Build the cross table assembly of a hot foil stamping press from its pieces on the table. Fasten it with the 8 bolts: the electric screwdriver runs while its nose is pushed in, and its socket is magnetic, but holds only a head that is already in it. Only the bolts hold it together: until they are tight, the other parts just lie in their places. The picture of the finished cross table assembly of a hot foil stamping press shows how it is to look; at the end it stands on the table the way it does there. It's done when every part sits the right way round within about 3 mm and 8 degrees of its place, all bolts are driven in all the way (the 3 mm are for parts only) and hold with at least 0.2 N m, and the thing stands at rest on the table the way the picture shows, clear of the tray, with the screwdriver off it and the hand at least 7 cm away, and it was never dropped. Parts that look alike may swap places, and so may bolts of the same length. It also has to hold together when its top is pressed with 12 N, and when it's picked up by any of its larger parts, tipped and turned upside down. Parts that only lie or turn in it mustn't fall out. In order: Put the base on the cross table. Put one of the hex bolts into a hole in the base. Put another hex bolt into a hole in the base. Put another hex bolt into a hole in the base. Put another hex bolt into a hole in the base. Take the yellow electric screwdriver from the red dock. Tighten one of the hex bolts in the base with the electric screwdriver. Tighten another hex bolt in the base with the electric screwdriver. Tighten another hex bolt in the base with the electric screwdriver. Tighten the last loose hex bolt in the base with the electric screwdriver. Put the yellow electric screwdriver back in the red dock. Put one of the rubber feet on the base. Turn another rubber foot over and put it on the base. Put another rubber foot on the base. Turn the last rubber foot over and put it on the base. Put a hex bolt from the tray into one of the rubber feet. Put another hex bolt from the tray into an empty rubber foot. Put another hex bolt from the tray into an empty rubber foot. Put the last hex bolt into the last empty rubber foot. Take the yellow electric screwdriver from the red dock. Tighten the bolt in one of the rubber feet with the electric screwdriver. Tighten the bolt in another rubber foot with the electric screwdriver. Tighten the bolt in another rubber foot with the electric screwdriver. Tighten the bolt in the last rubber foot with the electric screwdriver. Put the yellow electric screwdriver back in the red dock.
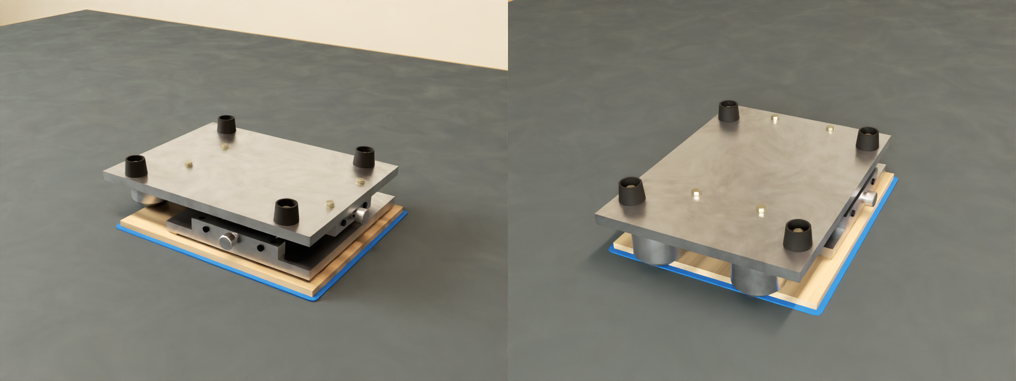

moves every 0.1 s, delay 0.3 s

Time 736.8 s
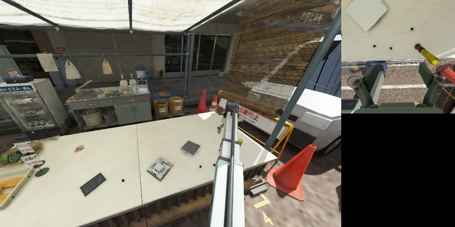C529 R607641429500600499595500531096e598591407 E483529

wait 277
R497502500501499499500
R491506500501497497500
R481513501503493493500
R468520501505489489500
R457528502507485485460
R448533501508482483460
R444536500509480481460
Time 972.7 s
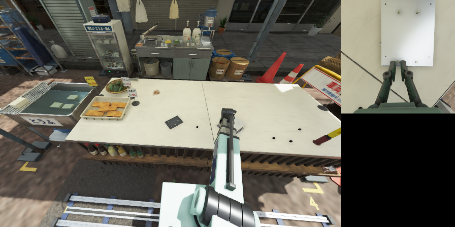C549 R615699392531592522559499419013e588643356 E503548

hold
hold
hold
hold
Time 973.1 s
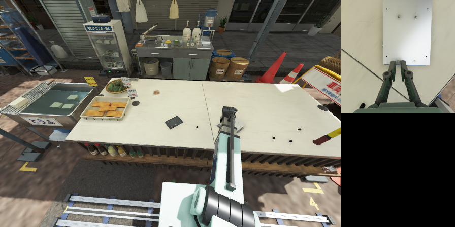C549 R615695392531592522559500419013e588641356 E503548

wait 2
B500498500
B500489500
B500475500
B500460500
B500449499
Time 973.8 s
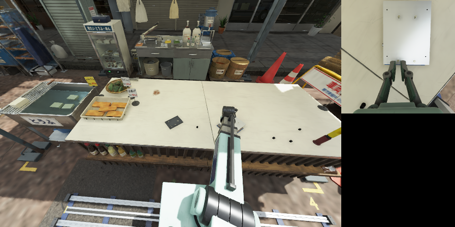C549 R616695392531592522559499419013e590640356 E503548

B500441499
B499438499
B499438500
R500500500 B500443500
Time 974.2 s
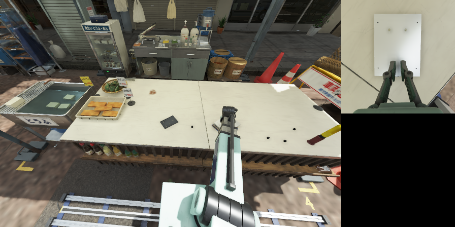C548 R621693396531592522559499419013e597638360 E503548

B500451500
B500464500
B500478500
hold
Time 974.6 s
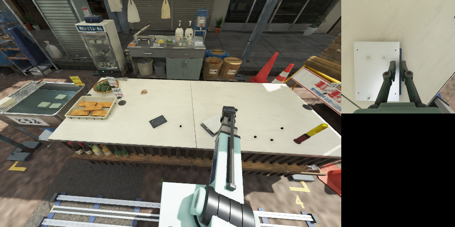C548 R623693394531592522560500420013e596638358 E503548

hold
hold
hold
hold
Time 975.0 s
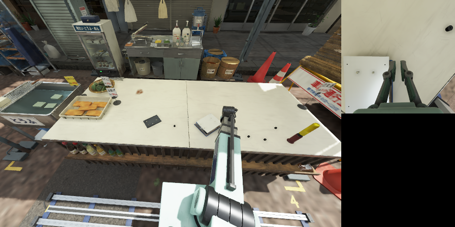C549 R616696396531592522560500420013e590641360 E503548

hold
hold
hold
hold
hold
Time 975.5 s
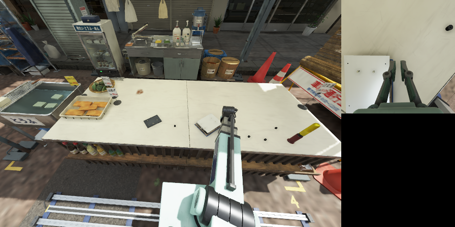C548 R618697394531592523560499420013e592642358 E503548

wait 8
E495499
E476496
E446491
E411486
E381481
E363478
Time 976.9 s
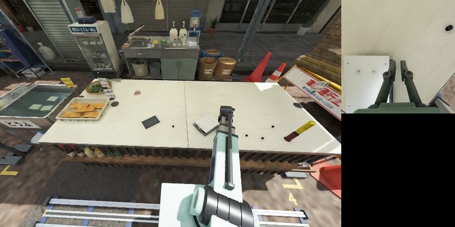C548 R614697397530592523562499422013e588642360 E496547

E358477
E368478
E392482
E427488
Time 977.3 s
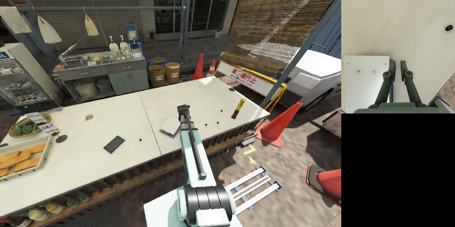C544 R531692429519592533588499452013e522637385 E465542

hold
hold
hold
hold
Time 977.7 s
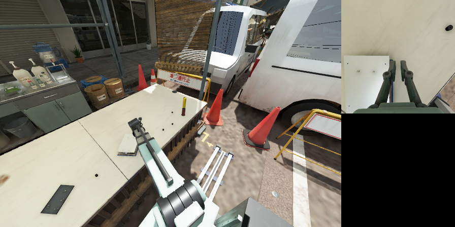C539 R436693419500592538600499502013e450638377 E447539

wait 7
R501499501
R504495503499500500500
R509490508
R520482516497501500500
R530477524496502500540
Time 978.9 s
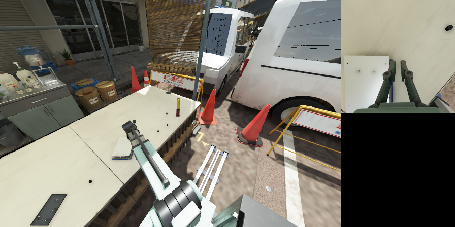C539 R425698412498592538600499507013e441643370 E446539

R540474532495503500540
R546474538494503500540
R550476541494503500540
R551478543494503500532
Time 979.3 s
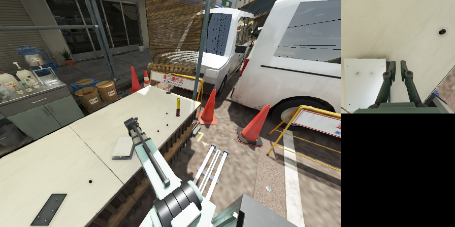C538 R429687417498594535600500506013e445631377 E446539

R552480543494503500500
R552480543494503500500
R553481543493503500500
R554483543493503500500
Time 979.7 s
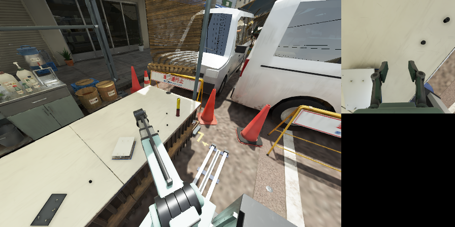C539 R447685430499596529600500502065e459630392 E446539

R554485543494503500500
R553487543494503500500
R553487542494503500500
R553486542494502500500
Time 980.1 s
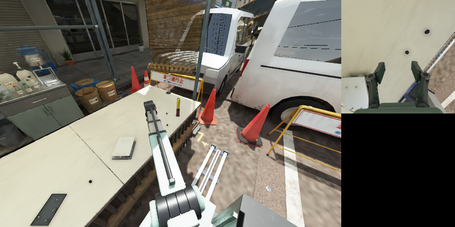C539 R463679443499598522600501499066e472625409 E446539

R554486542494502500500
R554487543494503500500
R554488543494503500500
R554489543493503500500
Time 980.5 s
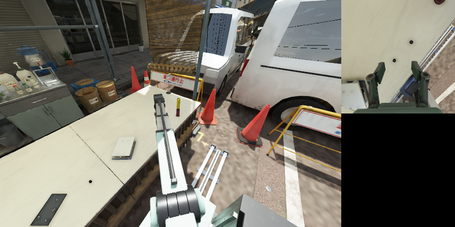C538 R480668458499599514600501496066e484614425 E446539

R554490543493503499500
R553492545494503499500
R551497544494503499500
R547502542495502500500
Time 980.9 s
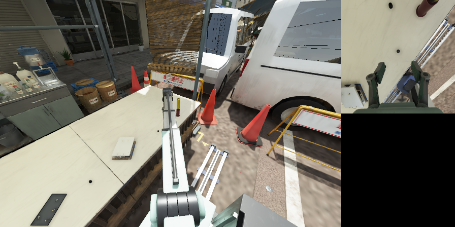C539 R499671472499600507600501493066e501617443 E446539

R539508538495502500500
R529512533
R518511525498501500500
R510508518
